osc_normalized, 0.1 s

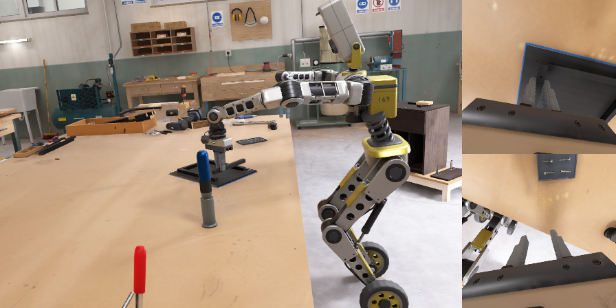R 353 -354 124, 0 0 -100, 64 -77 0, 45. L 600 337 58, 0 1 -100, 79 -62 0, 14. Base. Camera 317 1846 521, 15 -95 -26, -99 -13 -8

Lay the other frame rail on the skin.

[0.000, 0.000, 0.000, 0.000, 0.000, 0.000, 0.19, -0.030, 0.008, -0.020, 0.000, 0.000, 0.000, 0.99, 0.000, 0.000, 0.000]
